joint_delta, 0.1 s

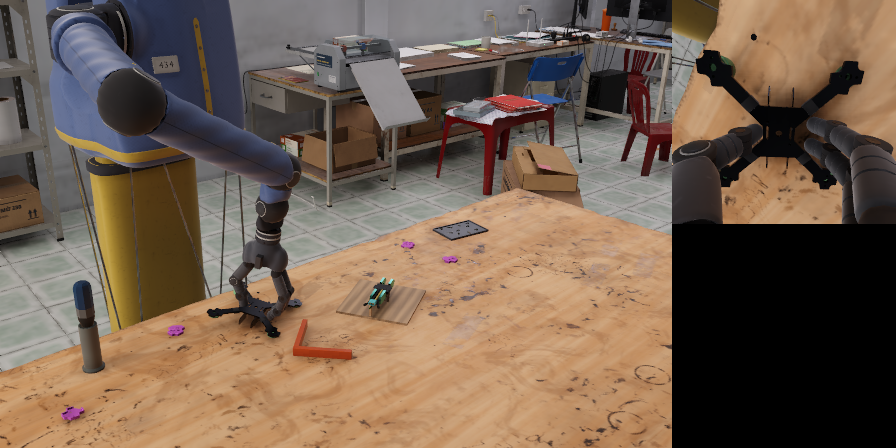R joints 88 17 -124 115 -65 -10 153, 514 -46 33, -12 -11 -99, 83 53 -16, 55, tips 0 -39 176, 15 39 178, -15 39 178. Torso joints 805. Base. Camera 1829 -928 893, -70 60 -38, 65 76 0

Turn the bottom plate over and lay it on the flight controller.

R499500500500501497500503t500498500i500501501m500501501
